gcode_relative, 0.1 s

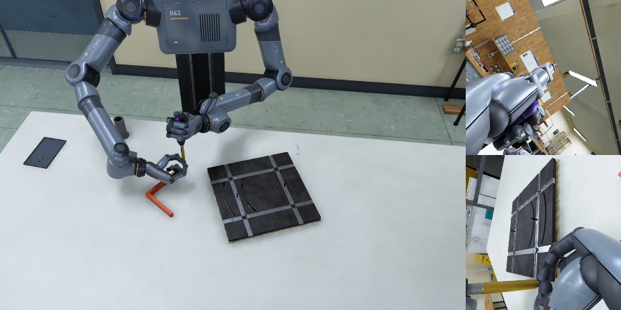R 489 -62 91, -58 81 6, 65 51 -57, 0, tips 17 40 107, 24 50 109, 6 44 68, -13 41 60. L 481 -117 277, -5 -96 28, -97 -2 -22, 0, tips 69 -94 79, 25 -46 84, 6 -35 71, -13 -37 71. Base. Camera 1411 43 1087, -69 5 -73, 7 100 0

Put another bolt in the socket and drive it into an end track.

T2 G91 G1 X-0.3 Y0.6 Z-0.3
